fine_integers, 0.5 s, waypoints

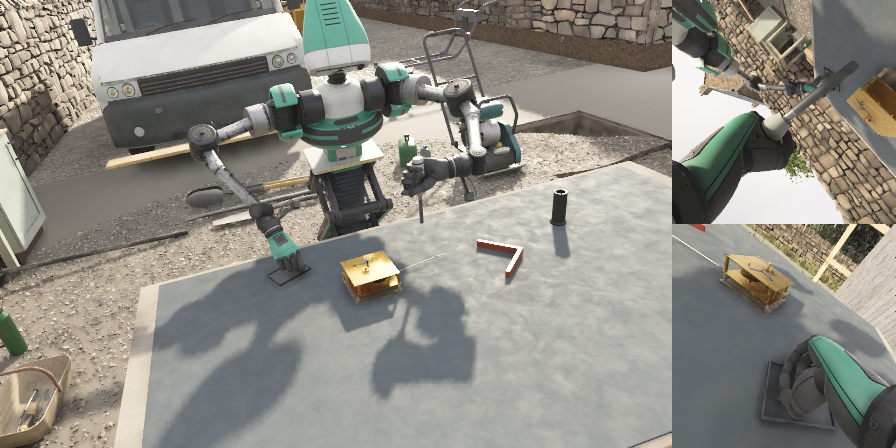R 517 -308 758, 11 17 -98, 97 18 14, 0, tips 18 41 104, 19 54 106, 6 45 63, -10 43 56, -22 42 51. L 635 3 1003, 50 -87 -3, 87 49 7, 0, tips 35 -65 103, 20 -38 68, 6 -37 68, -9 -32 64, -22 -31 61. Base. Camera 1747 -413 1563, -86 17 -47, 26 96 -14
51712,-30756,75765,-19653,-23925,-3158,0,1801,4081,10435,1899,5413,10642,641,4506,6263,-1002,4329,5576,-2182,4180,5067,63533,262,100285,8772,13994,-7561,0,3505,-6487,10288,2022,-3787,6834,559,-3661,6821,-854,-3205,6372,-2182,-3110,6054,0,0,0

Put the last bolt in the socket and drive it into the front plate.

51636,-30749,76320,-19642,-23928,-3152,0,1814,4357,10305,1950,5075,10478,641,4435,6336,-1015,4366,5558,-2113,4098,5134,63547,243,100308,8799,14039,-7543,0,3411,-6997,9888,2187,-4387,5635,542,-4346,5753,-922,-4197,5469,-2211,-4110,4758,1,0,0
